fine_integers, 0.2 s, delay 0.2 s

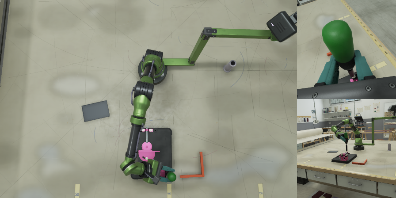R 560 70 248, 22 81 -54, 97 -26 0, 36. Camera 417 -34 1364, -18 1 -98, 0 100 1
56042,6982,24849,-18610,-14263,-10112,3563

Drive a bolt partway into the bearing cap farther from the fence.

56478,7524,23551,-18558,-14197,-10154,2030
